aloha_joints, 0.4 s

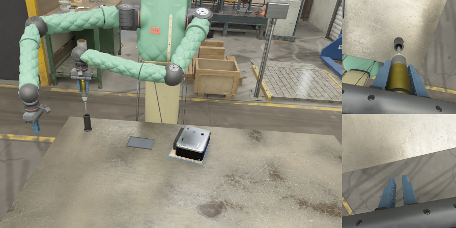R joints 89 61 -110 82 -88 68 -69, 826 -578 171, 0 0 -100, 100 0 0, 14. L joints 70 -13 -83 87 69 -99 97, 543 -417 270, 0 0 -100, 0 -100 0, 33. Torso joints 801. Base. Camera 2036 102 1041, -86 -1 -51, -4 100 5
[1.216, -0.225, -1.453, 1.523, 1.196, -1.736, 1.689, 0.30, 1.545, 1.065, -1.920, 1.424, -1.536, 1.194, -1.212, 0.13, 0.801, 0.000, 0.000, 0.000]

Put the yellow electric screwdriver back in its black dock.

[1.187, -0.220, -1.492, 1.503, 1.168, -1.691, 1.677, 0.00, 1.545, 1.064, -1.920, 1.423, -1.536, 1.193, -1.212, 0.13, 0.801, 0.000, 0.000, 0.000]
